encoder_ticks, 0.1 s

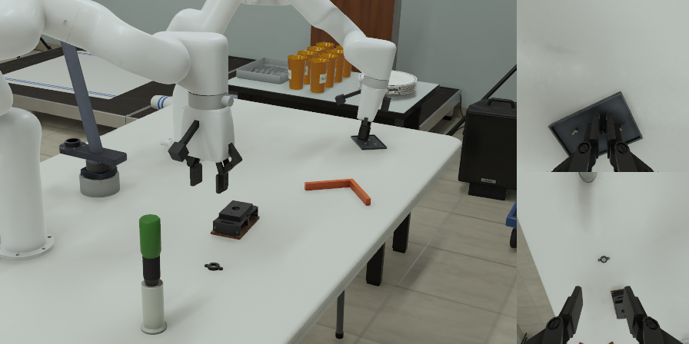R joints 94 -30 -70 128 -31 67 135, 464 -223 211, 0 0 -100, -100 9 0, 54. L joints 109 -38 -146 103 -30 55 170, 450 699 31, -14 -3 -99, -22 98 0, 9. Camera 1199 -1410 786, -43 82 -37, 88 47 2
3114,1703,1252,3499,1696,2811,3580,54,3283,1612,384,3225,1705,2670,3983,9

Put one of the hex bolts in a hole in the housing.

3114,1703,1252,3499,1696,2811,3580,54,3283,1611,383,3225,1705,2669,3983,0
